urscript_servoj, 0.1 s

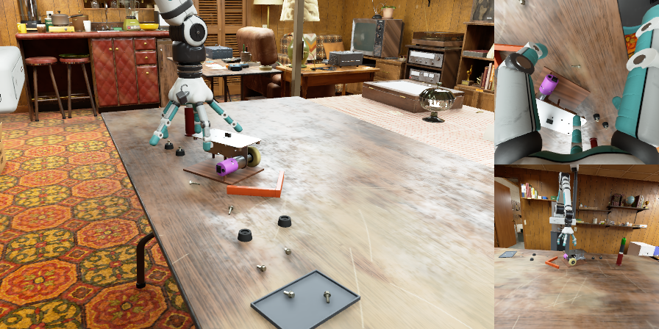R joints -17 38 113 0 29 -81, 519 138 131, 0 0 -100, -14 99 0, 140, tips 0 -78 147, 113 -36 129, 46 63 147, -46 63 147, -113 -37 129. Torso joints 755. Base. Camera 230 -858 437, 38 86 -35, 92 -40 0
servoj([-0.2911, 0.6592, 1.9716, 0.0002, 0.5125, -1.4224])
rq_move(28)
set_thumb([0.000, -0.078, 0.147])
set_index([0.113, -0.036, 0.129])
set_middle([0.046, 0.063, 0.147])
set_ring([-0.046, 0.063, 0.147])
set_little([-0.113, -0.037, 0.129])
set_torso([0.755])
set_base([0.000, 0.000, 0.0000])

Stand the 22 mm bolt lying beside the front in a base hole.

servoj([-0.3015, 0.6670, 1.9342, 0.0004, 0.5432, -1.2464])
rq_move(54)
set_thumb([0.000, -0.072, 0.147])
set_index([0.112, -0.036, 0.130])
set_middle([0.040, 0.054, 0.147])
set_ring([-0.040, 0.054, 0.147])
set_base([0.000, 0.000, 0.0002])
